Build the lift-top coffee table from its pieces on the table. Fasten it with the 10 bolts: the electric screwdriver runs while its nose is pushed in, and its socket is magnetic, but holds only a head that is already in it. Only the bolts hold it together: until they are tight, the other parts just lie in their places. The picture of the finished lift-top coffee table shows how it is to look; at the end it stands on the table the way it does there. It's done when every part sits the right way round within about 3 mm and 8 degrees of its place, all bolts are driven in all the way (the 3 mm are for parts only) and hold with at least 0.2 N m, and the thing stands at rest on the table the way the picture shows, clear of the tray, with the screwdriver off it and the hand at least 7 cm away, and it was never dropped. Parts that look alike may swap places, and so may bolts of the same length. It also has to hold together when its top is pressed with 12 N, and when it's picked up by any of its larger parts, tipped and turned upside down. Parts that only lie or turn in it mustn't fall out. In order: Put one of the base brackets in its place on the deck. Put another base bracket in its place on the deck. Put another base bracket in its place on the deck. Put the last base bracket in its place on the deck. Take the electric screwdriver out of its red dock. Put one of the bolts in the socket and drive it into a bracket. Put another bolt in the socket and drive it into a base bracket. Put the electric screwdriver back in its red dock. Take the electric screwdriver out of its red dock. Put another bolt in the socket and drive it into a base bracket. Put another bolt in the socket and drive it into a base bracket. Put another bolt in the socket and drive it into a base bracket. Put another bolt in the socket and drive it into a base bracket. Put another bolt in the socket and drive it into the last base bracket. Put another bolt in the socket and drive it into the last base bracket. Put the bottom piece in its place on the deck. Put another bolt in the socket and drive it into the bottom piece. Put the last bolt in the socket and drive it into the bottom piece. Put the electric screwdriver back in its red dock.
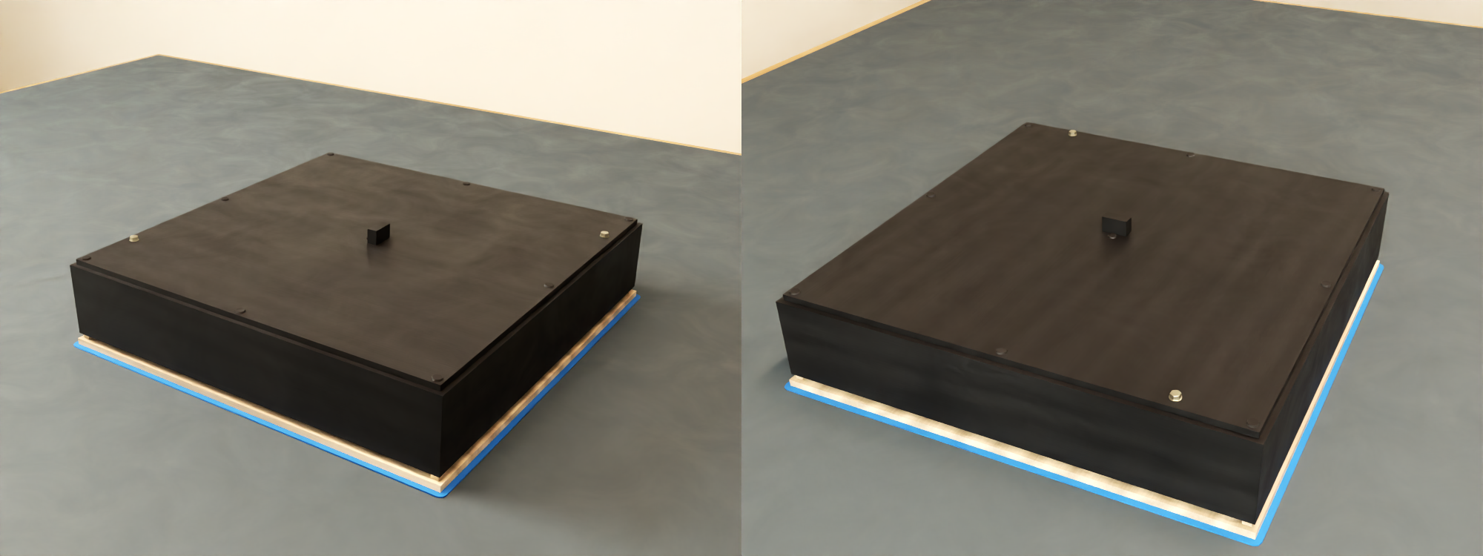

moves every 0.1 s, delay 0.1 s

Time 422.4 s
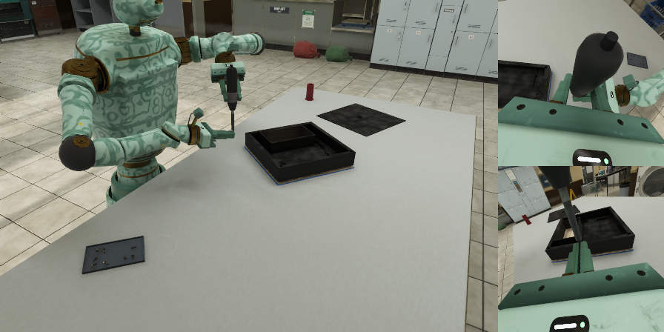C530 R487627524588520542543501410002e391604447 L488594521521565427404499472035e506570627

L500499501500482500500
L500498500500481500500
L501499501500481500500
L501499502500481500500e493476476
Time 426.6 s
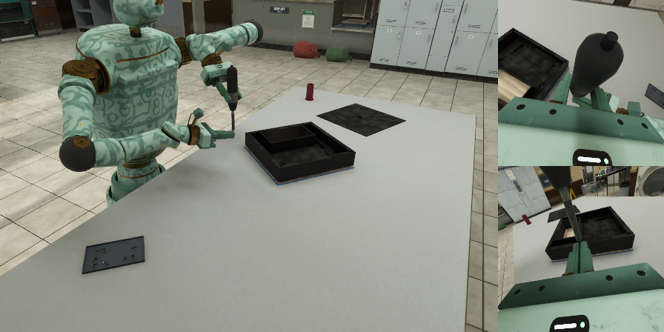C530 R487627524588520542543501410002e391604447 L489594521549565442424499435035e503556612

L497499499500519499500
L497499499500519500500
L498498500499519501500
L498498501499518501500
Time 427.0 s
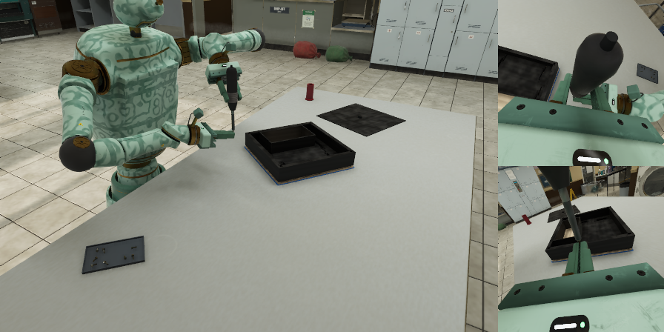C530 R487627524588520542543501410002e391604447 L488594521531565430409500460035e506565622

L497499501500518500500
L497499500500519500500
L498498499500519500500
L498498500499519500500
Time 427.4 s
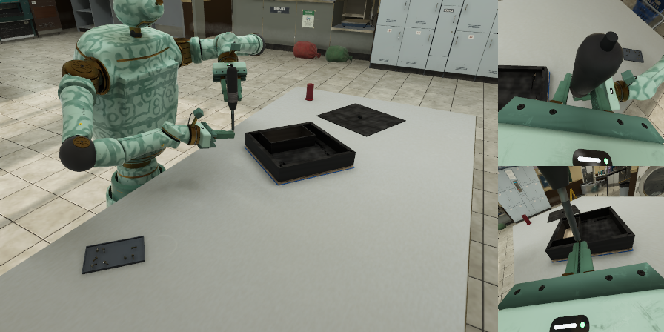C530 R487626524588520542543501410002e391604447 L487594521509565425401499487035e506571630

L498499502499519500500
L498499502500519500500
L497498501500518499500
L497499500500518499500
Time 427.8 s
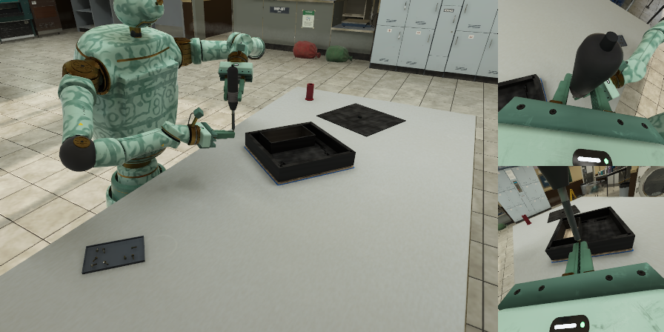C530 R487626524588520542543501410002e391604447 L487594521487565425401499516035e506575633

L498498500500519500500
L498499501500519500500
L497499502499518500500
L497498502499511500500
